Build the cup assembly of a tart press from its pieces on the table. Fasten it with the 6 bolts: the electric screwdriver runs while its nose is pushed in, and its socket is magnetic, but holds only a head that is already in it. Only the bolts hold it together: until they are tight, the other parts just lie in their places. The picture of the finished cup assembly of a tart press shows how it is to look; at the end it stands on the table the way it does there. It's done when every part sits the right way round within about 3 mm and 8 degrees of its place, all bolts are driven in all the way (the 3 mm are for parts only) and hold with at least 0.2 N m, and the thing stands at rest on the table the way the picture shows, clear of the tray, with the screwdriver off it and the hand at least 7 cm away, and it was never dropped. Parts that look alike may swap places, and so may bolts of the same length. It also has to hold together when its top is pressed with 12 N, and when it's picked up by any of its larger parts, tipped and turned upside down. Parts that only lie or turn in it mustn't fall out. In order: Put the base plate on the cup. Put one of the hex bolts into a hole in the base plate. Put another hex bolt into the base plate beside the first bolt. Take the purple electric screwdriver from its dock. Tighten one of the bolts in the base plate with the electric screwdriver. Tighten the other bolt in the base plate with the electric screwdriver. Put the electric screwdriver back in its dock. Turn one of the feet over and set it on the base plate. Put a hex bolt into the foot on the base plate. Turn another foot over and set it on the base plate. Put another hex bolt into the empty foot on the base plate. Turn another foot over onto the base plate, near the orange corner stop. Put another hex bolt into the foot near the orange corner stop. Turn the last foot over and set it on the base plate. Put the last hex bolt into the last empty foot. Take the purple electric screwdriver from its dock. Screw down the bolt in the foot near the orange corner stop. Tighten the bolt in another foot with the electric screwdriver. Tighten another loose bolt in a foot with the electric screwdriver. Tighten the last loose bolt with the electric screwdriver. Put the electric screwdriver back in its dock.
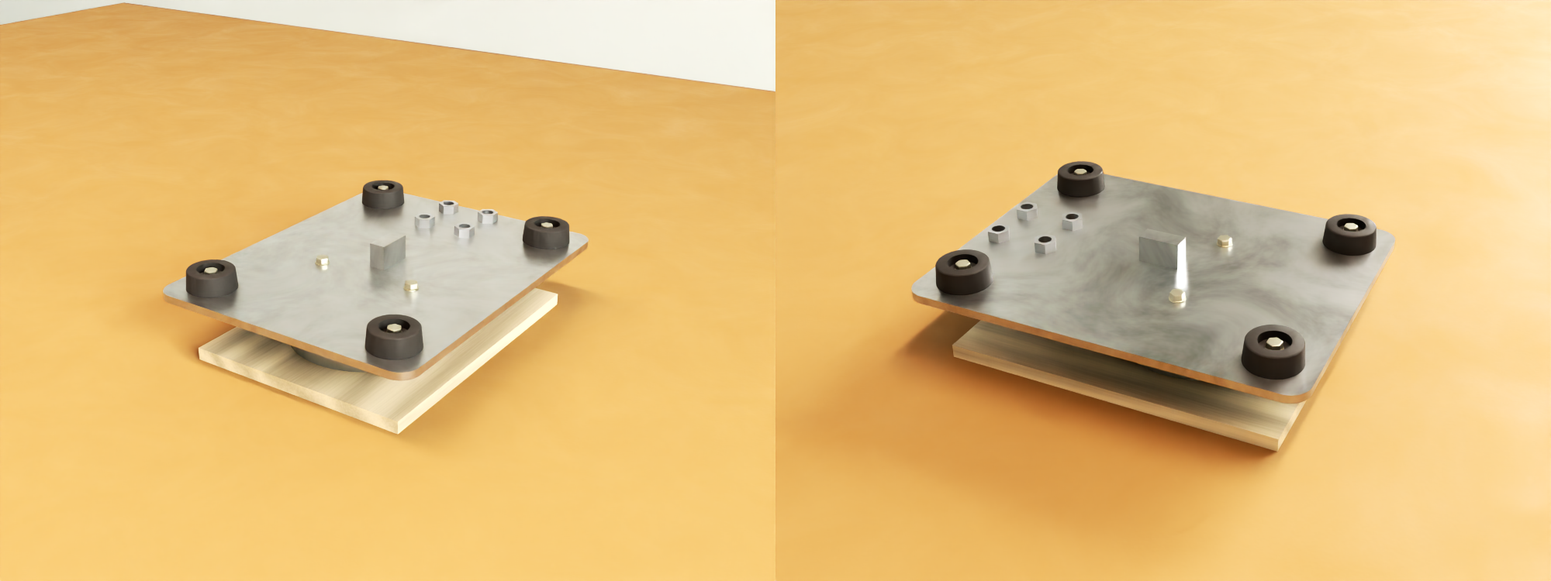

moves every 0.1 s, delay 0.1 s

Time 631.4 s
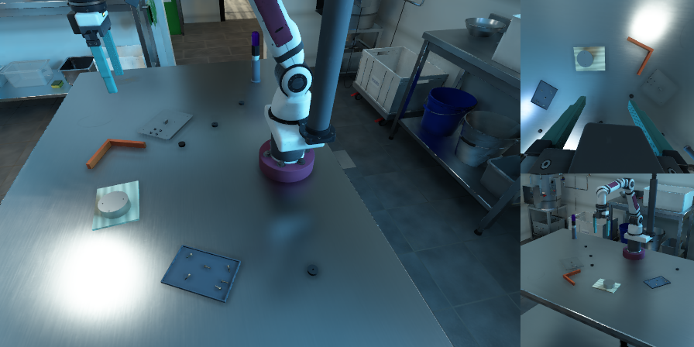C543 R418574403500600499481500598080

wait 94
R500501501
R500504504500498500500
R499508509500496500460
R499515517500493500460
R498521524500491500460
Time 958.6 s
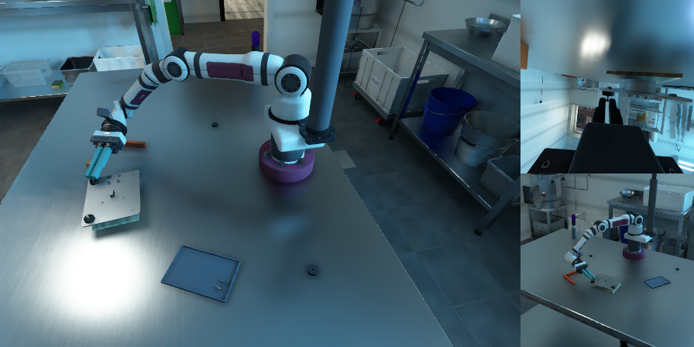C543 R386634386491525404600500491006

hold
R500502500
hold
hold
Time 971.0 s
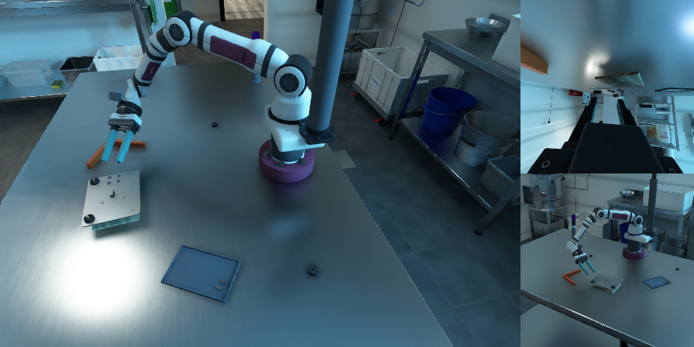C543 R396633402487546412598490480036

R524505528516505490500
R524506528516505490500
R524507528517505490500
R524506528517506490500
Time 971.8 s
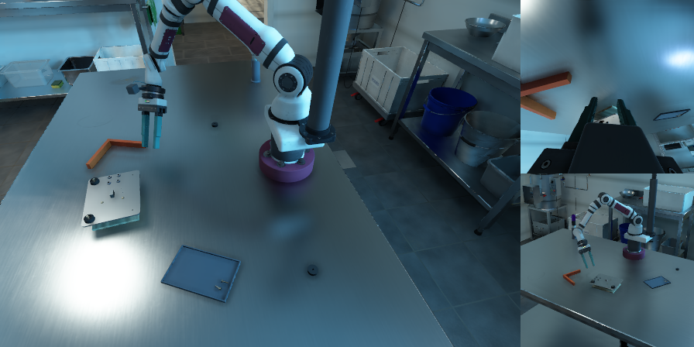C543 R416638425491583445588481456036

R526504529517505490500
R525504529517505490500
R525504529517506489500
R525504529517506490500
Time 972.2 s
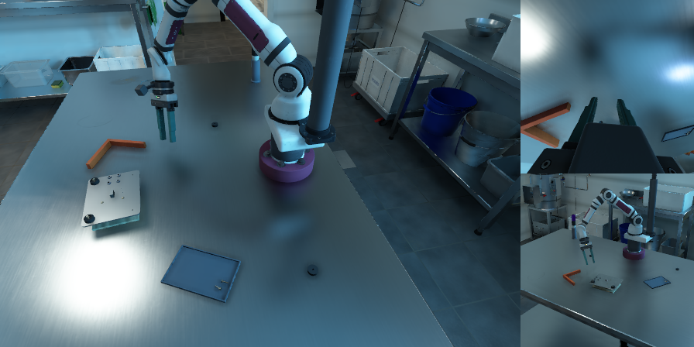C543 R426640437499594466581481445036

R525504529517506490500
R525504529517506490500
R526503530517506489500
R526502530517506490500
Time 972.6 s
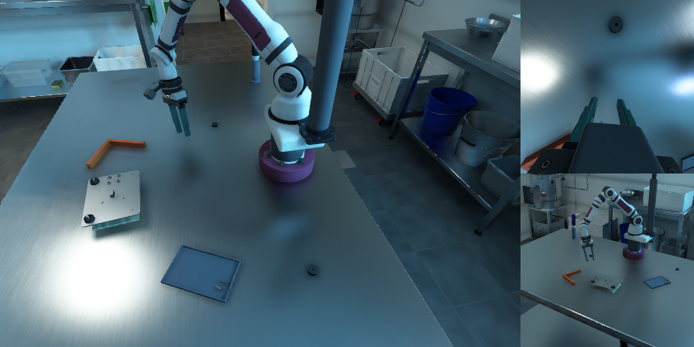C543 R437641449510599488573484434036

R526502529517506490500
R526502529517506490500
R526502529518506490500
R525501527517506490500
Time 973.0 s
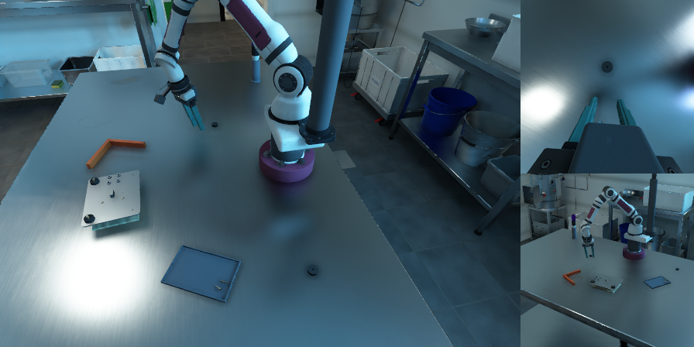C543 R447642461523597509565491425036

R522501523515506491500
R517500518512504493500
R512500513508503495500
R507500508505502497500
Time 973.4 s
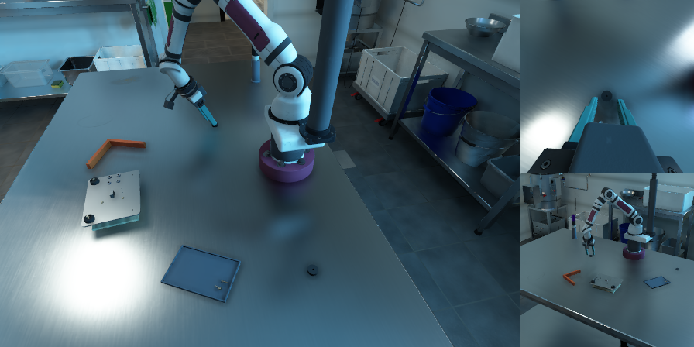C543 R456642471535590525559500419036

R503500504
R501500501
hold
hold
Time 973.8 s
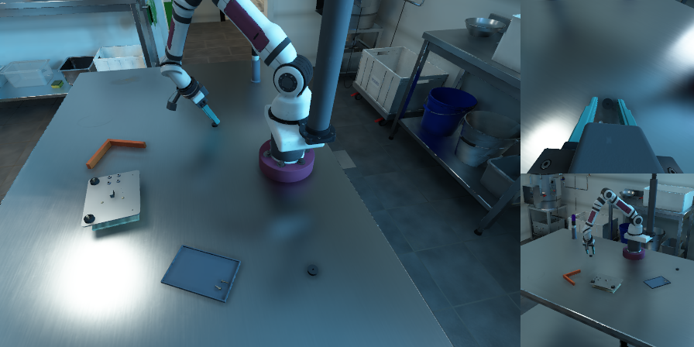C543 R458643473538588528557502418036

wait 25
R500503500
R501506499
R501509498
R501510499
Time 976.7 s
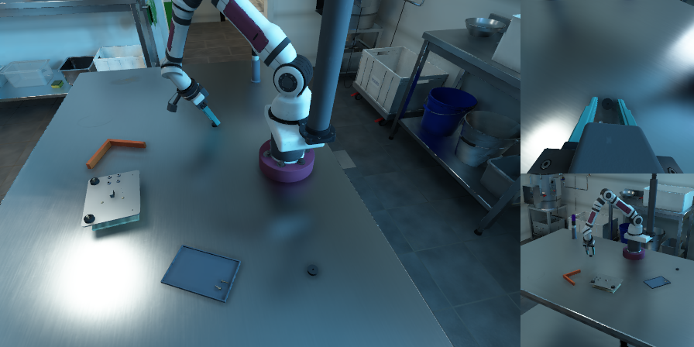C543 R458644473538588529557502418036

R500508500
R499506500
R499504500
hold
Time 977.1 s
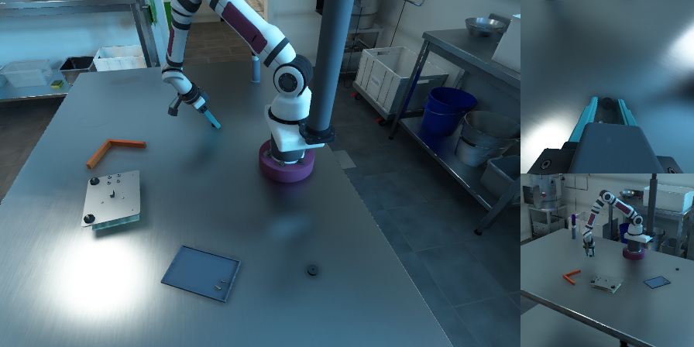C543 R458647473538588528557502418037

R500501500
R500501500500500500480
hold
hold
hold
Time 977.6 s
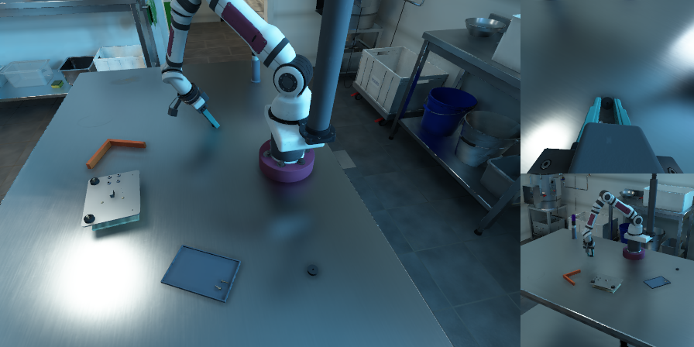C543 R458647473538588528557502418022

hold
hold
R500501500501500500492
hold
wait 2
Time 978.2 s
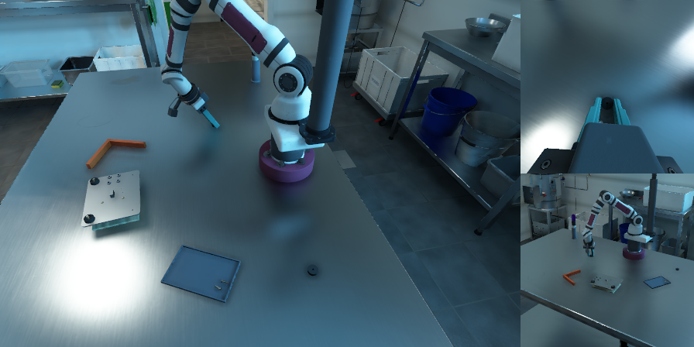C543 R458647473538588529557502418022

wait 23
R500499500
R498496500499499501500
R496493501496499503500
R492491501494498505500
R487492502491497508500
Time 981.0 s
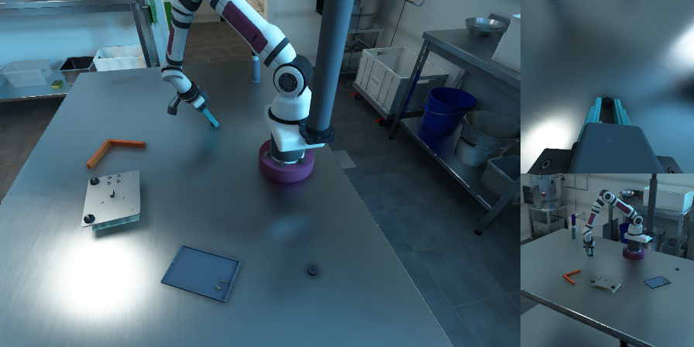C543 R458646473536589527558501419022

R483493503488497511500
R481495504486496513500
R479496503486496513500
R479497503486496513500
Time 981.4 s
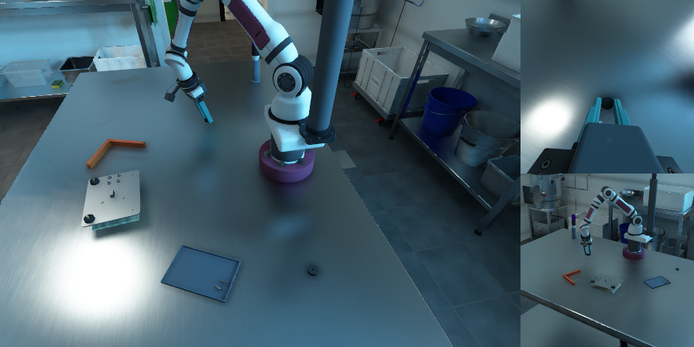C543 R451643473522597514562497422022

R479497503486496514500
R479499502485495514500
R478499502485495514500
R478498502486495514500
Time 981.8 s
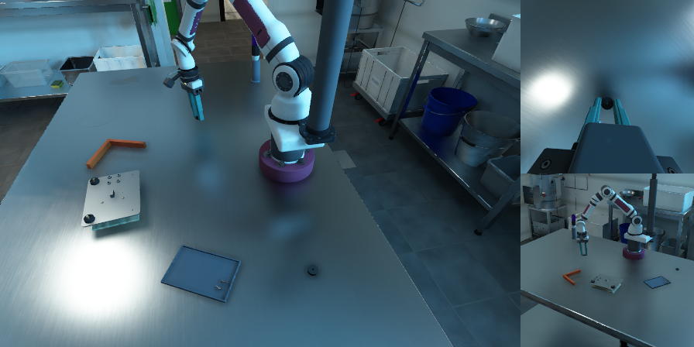C543 R442642474504600494568493427022

R478498502486496514500
R478499502485496514500
R479500503485495514500
R480500503485495514500
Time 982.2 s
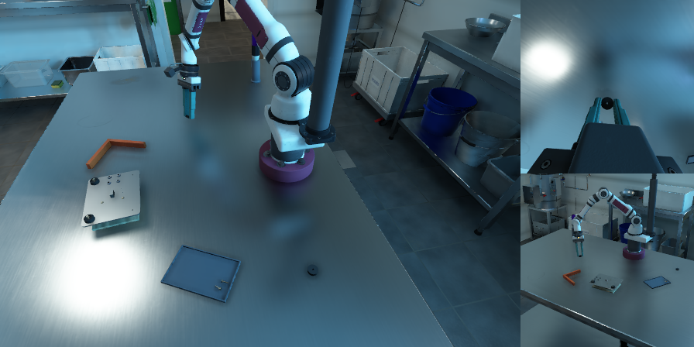C543 R433641475486595473574491433022

R480500503485496514500
R480500503486496514500
R480501503486496514500
R480502503485496514500
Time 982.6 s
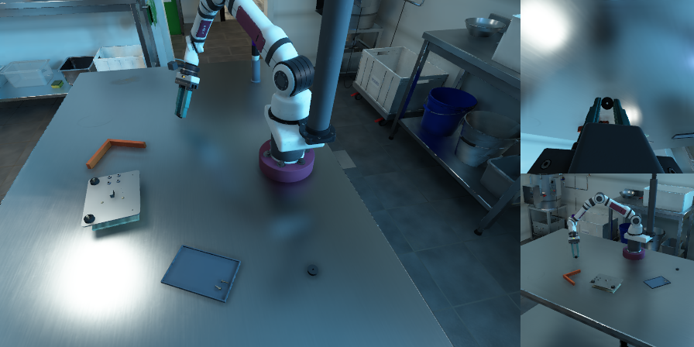C543 R424641476472583452580493440022

R480502502485496513500
R482504502486496512500
R485506502488497511500
R489508501491498509500
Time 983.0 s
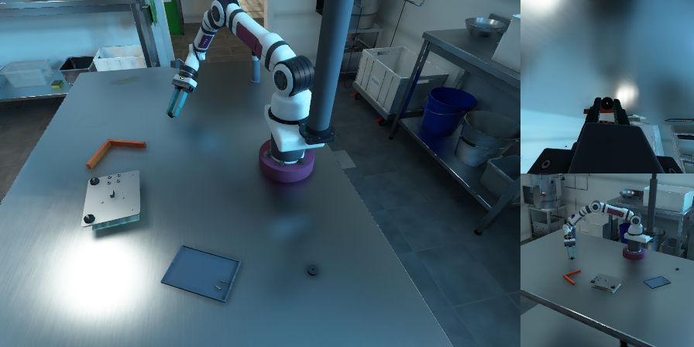C543 R416642478462565435584496446022

R494509501494499506500
R497509500
R499508499
R500505498500500500500
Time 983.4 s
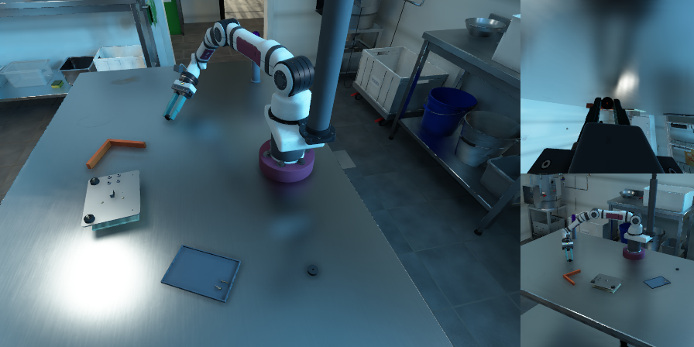C543 R413645478458555428586499449022

R501503499
hold
hold
hold
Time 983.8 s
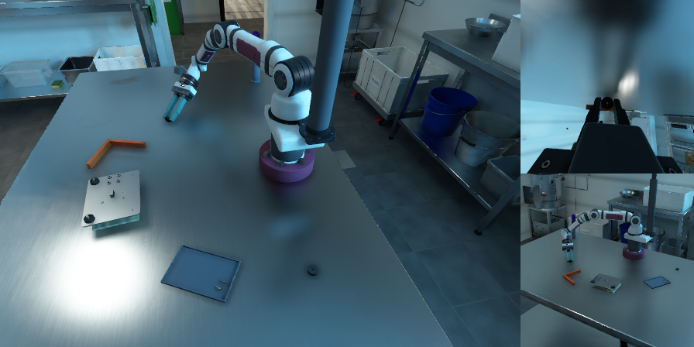C543 R413646478458555428586499449022

hold
hold
R500500500500500500514
R500500500500500500510
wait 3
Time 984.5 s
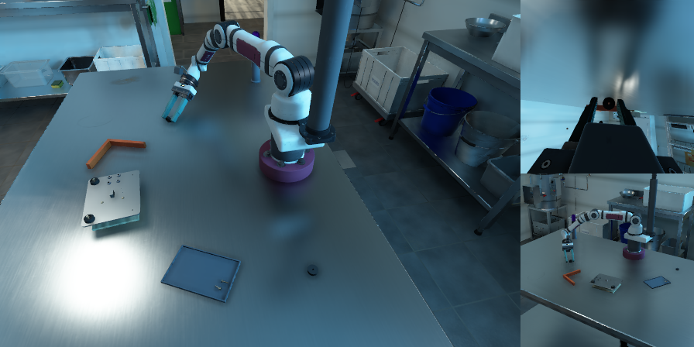C543 R413646478458555428586499449032

hold
hold
R500500500502500498500
R500500499505500497500
R499499499509500495500
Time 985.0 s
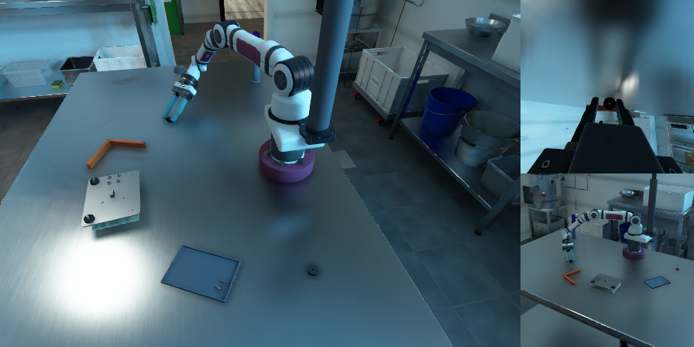C543 R413646478458556429586498449032

R499497500513500492500
R500497500516500490500
R500498500517500490500
R500499500517499490500
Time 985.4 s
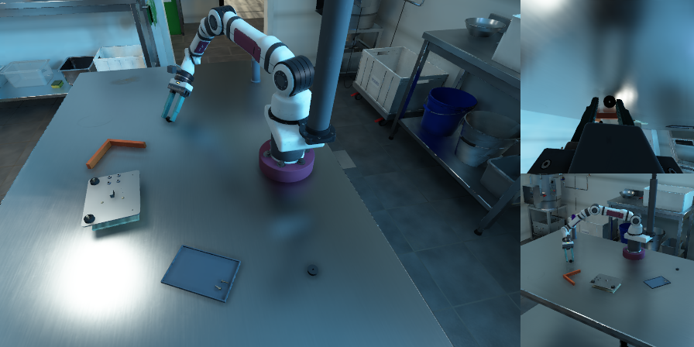C543 R413646478464571440585499448032

R500499500517499490500
R500499500517500489500
R500499500518500489500
R500499500518500490500
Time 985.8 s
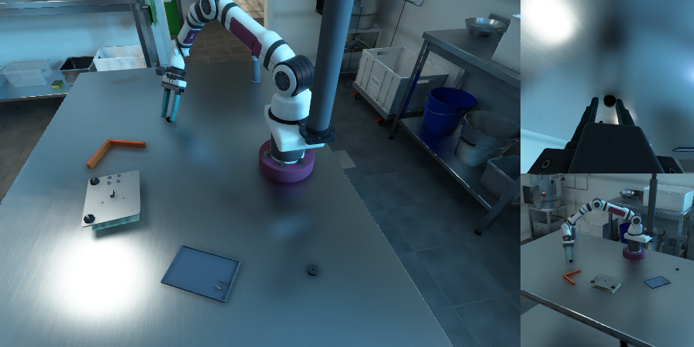C543 R413646478476588459586499448032

R500499499517500490500
R500499499517500490500
R500499499517500489500
R499499499517500489500
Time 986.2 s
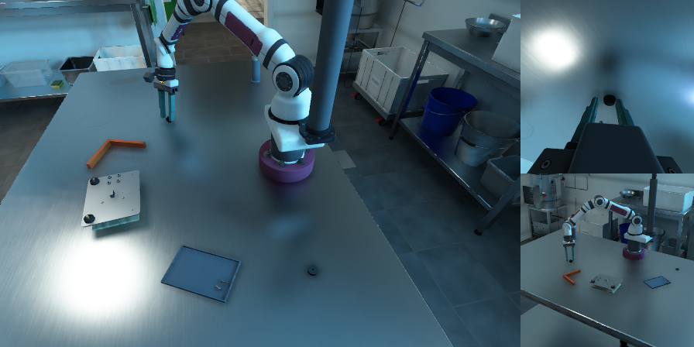C543 R413645478489598483585501448032

R499500500518500489500
R500501500518500490500
R500502500517500490500
R500501500517500490500
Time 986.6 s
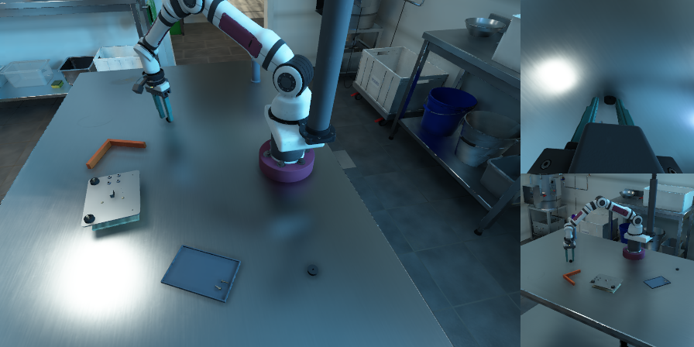C543 R413645478504600508586501448032

R499501500518500490500
R500502500518500490500
R500502500517500490500
R500502500517500490500
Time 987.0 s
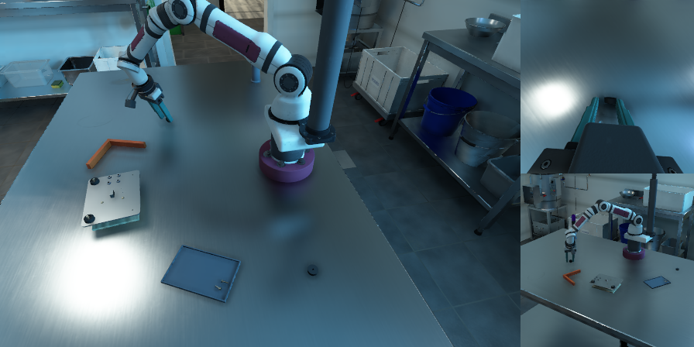C543 R413645478518593532586502448032

R500502500516500491500
R500502500512500493500
R500501500508500495500
R500500500505500498500
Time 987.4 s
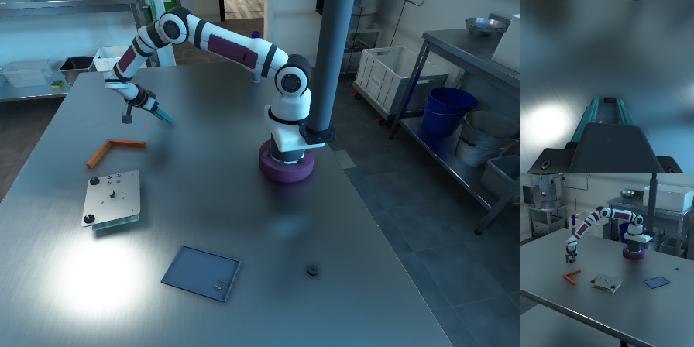C543 R413646478529581551586502448032

hold
hold
hold
hold
hold
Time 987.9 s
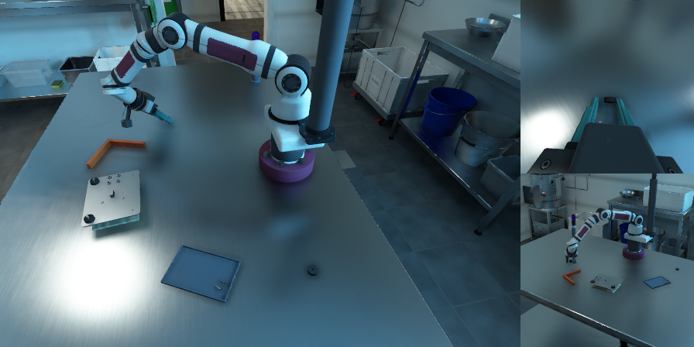C543 R413646478530578554586503448032

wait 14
R501500500
R502501499
R502502498
R502503498
R502503499
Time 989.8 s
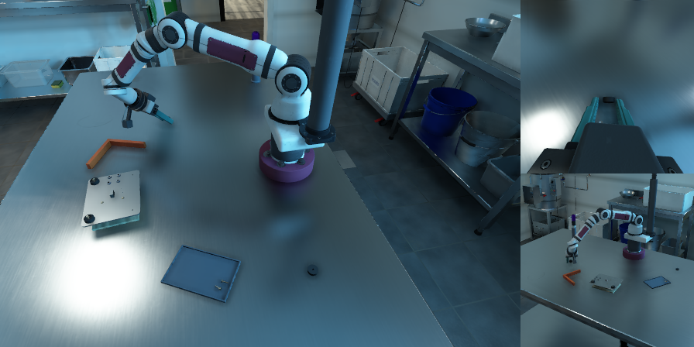C543 R413646478530578555586503449032

R501503500
R500502500
R500502500500500499485
hold
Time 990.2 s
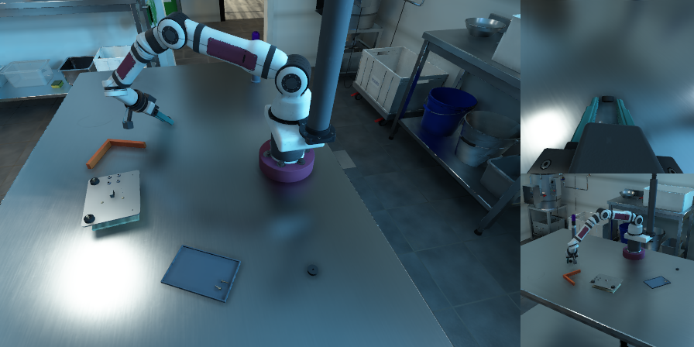C543 R413647477530578555586503449032

hold
hold
hold
R499502501499500501493
R499502501499500501504
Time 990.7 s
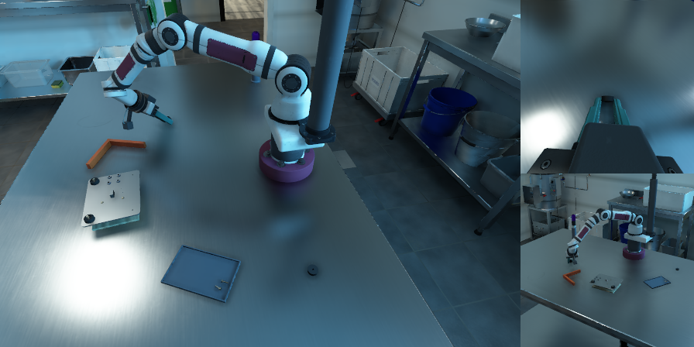C543 R414647477531578555586502448022

hold
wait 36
R499501501
R499498500
R499495498498499501500
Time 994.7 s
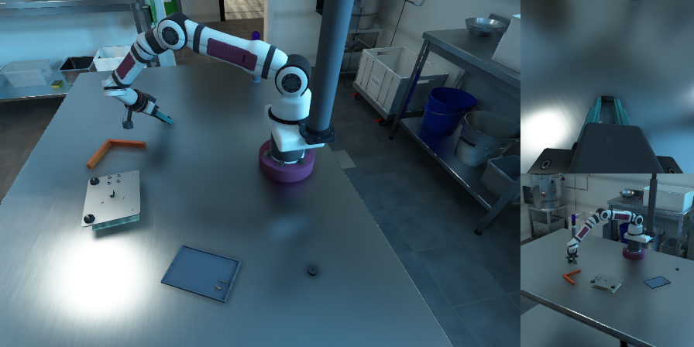C543 R414647477531578554586502448022

R500492493496499500500
R501490487492499500500
R500490480487499501500
R500492476483499501500
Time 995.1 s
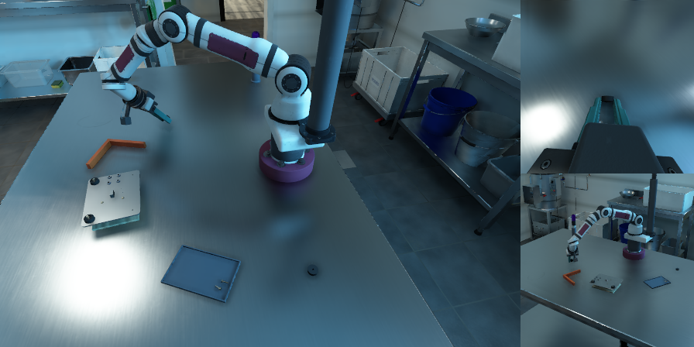C543 R414644473529583548587499450022

R500494473481499501500
R501495472481499502500
R501495472480498503500
R500494472480498504500
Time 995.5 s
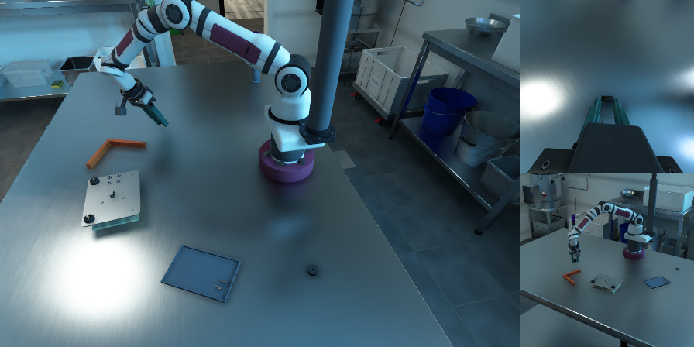C543 R414641462526593526588489454022

R499494472480499504500
R499495472480499505500
R499495472480499505500
R499495472481499506500
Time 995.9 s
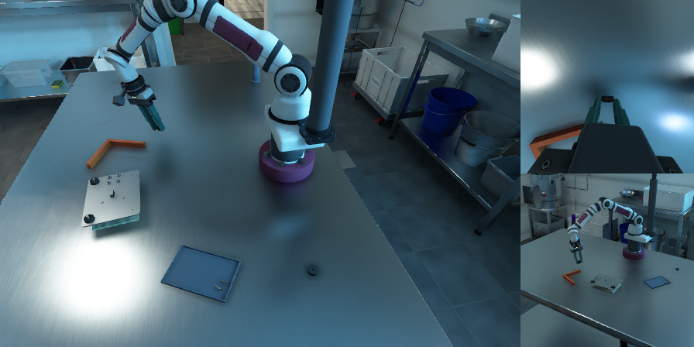C543 R414639451520598500590482460022

R499496471481499506500
R500496471481499507500
R499495472481499508500
R499495472481500508500
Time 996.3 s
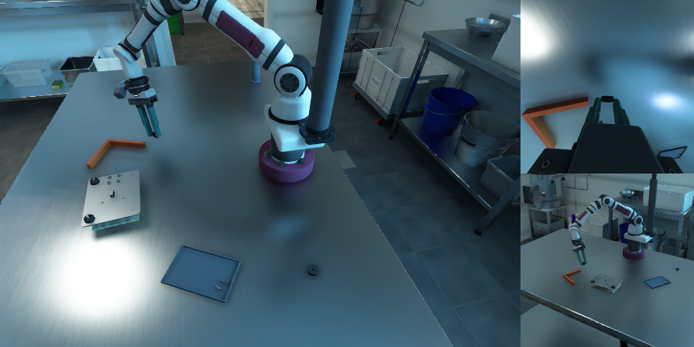C543 R413637439511596475592481466022

R499496472481500508500
R499496471481501509500
R499495470482501510500
R499495470482501510500
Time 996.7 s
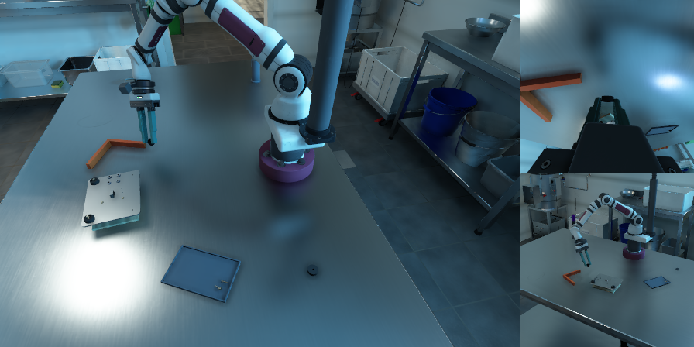C543 R413636427500587451594484471022

R499496470482502510500
R499497470483503511500
R499497470484503511500
R498497471484503511500
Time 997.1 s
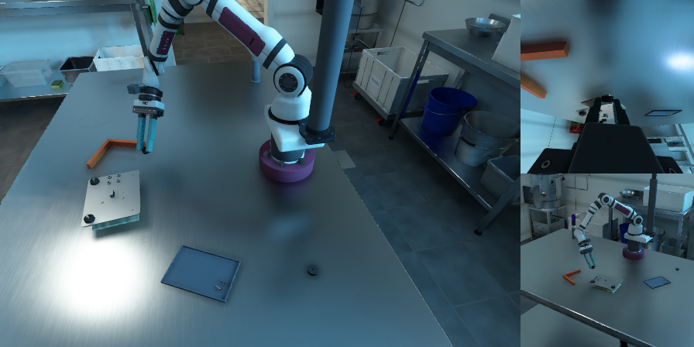C543 R413634414486573433595491471022

R498497473486503510500
R499498478489503508500
R500500485493502505500
R500500491496501503500
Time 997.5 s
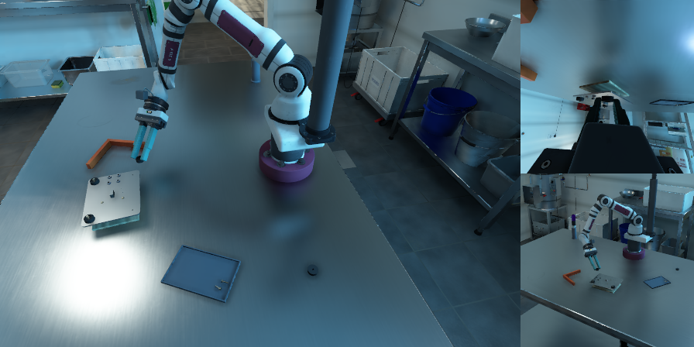C543 R412633404475557422595498468022

R499500496498501502500
hold
hold
hold
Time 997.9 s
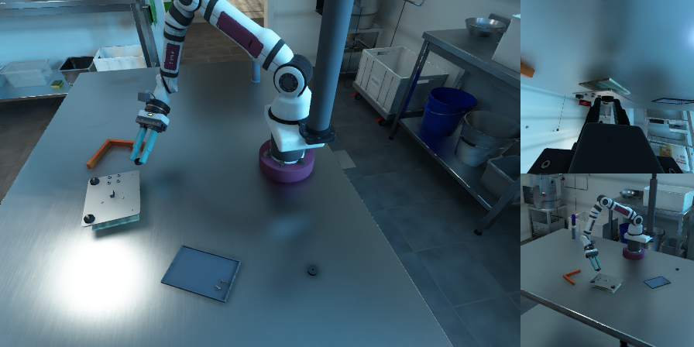C543 R412633402473555421595499467022

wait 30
R500500499
R499501496
R498502492
R497503488
R496503485
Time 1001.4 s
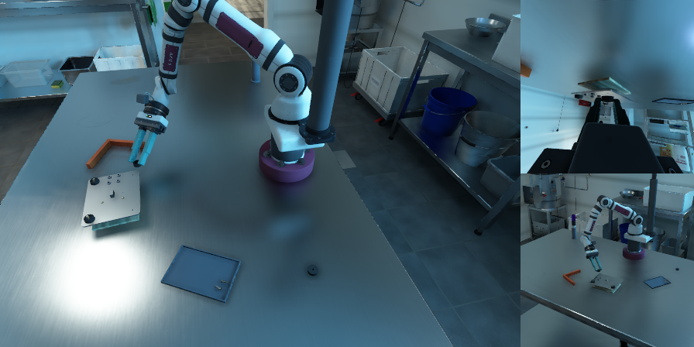C543 R411634400473555421595499468022

R495504484
R495504487
R496505491
R498505495
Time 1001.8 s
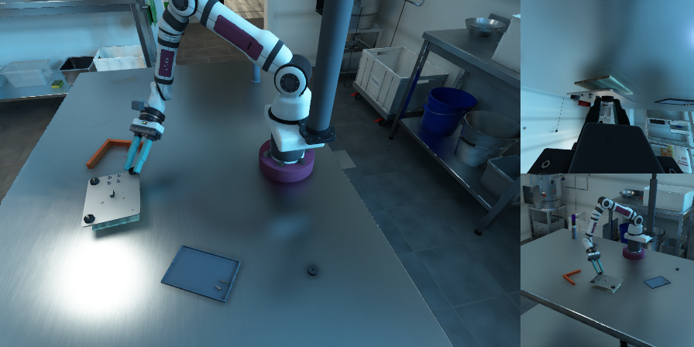C543 R409636394474555421595499468022

R500505499
R500504501
R500502501
R500502500
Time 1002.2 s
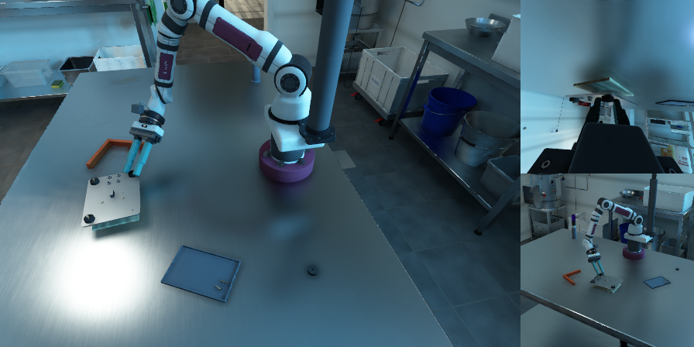C543 R409637394474554420595499468022

hold
hold
hold
hold
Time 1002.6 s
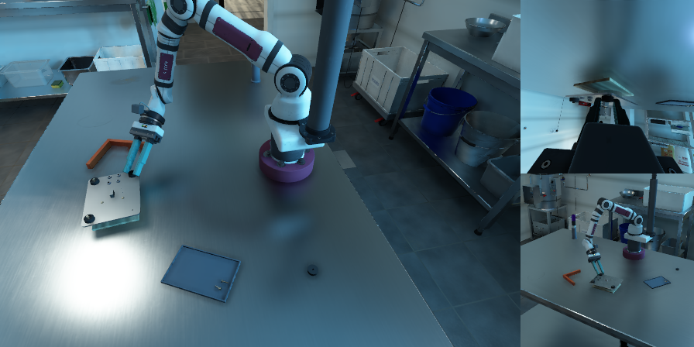C543 R409637394473554420595499467022

hold
R500502500500500500515
R500502500500500500510
hold
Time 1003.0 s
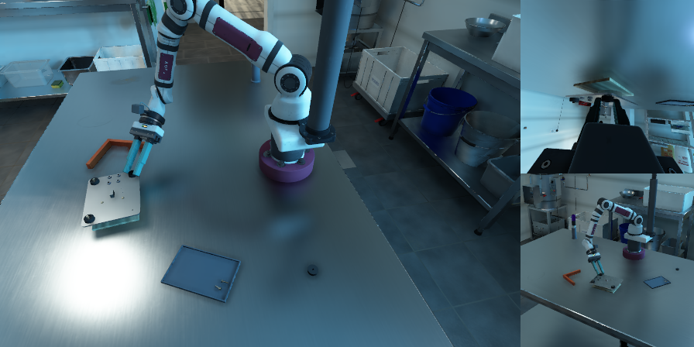C543 R409637394473554420595499467022

hold
hold
hold
R500499501
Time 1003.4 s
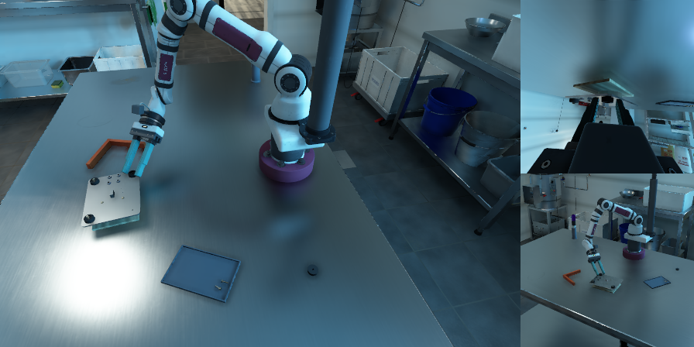C543 R409638394473554420595499467032

R500496502
R500492503
R501488505
R502487505
